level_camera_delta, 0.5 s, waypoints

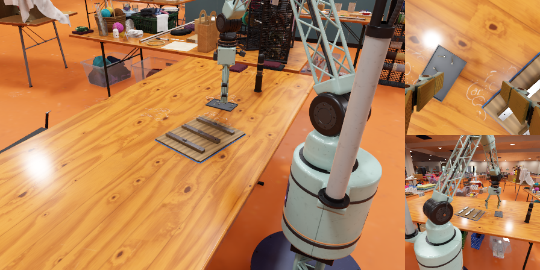R 115 623 1480, -1 100 -1, -10 -1 -100, 125. Base. Camera 728, 0 50 87, 100 -1 0

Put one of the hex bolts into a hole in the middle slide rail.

R522522582502551499500 B500500500
